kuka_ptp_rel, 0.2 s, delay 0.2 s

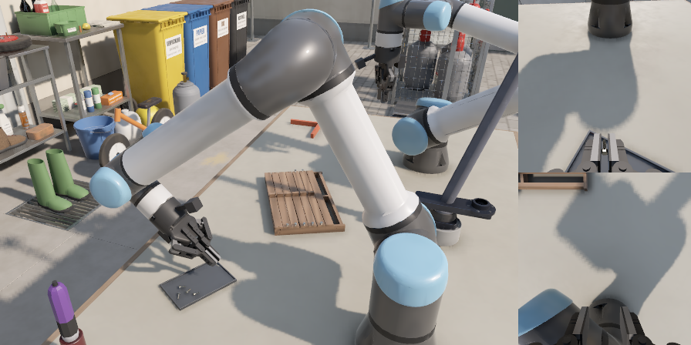R joints -18 -56 131 75 90 -44, 220 -330 1023, -1 0 -100, 45 -89 0, 30. L joints -7 30 95 74 99 -7, 478 373 836, -78 5 -62, 7 100 -1, 6. Camera 72 1046 1454, 34 -82 -47, -93 -38 -2

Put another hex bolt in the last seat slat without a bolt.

L: PTP_REL {A1 2.70, A2 -4.49, A3 4.44, A4 6.12, A5 0.73, A6 -3.44}
L: GRIP(0.3)
